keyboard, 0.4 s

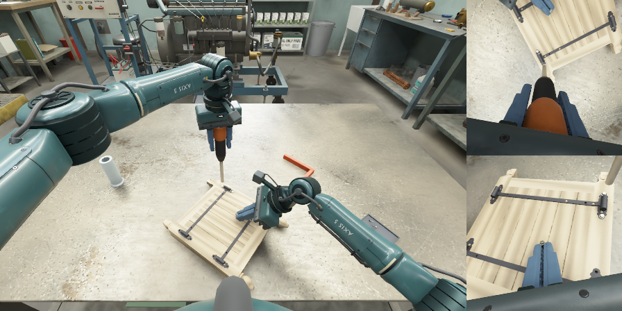R 23 541 355, -70 70 13, 18 0 98, 2. L -37 377 480, 0 100 -1, -97 0 -26, 37. Base. Head 0 41. Camera 587, 0 66 75, 100 0 0

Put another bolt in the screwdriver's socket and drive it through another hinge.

R> d41 r21 s27 i1 j6 x2 L> d27 r43 s30 x10
